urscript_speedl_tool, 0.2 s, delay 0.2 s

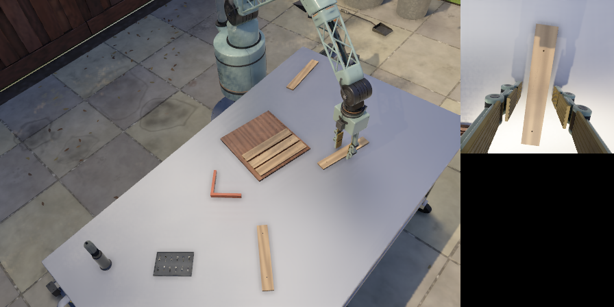R 361 1371 1082, -1 100 0, 51 1 -86, 64. Base. Camera 1404, -8 78 62, 99 10 0

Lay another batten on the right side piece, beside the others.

speedl(in_tool([0.000, -0.001, 0.002, 0.00, 0.00, 0.00]), a=5)
rq_move(162)
set_base([0.000, 0.000, 0.00])
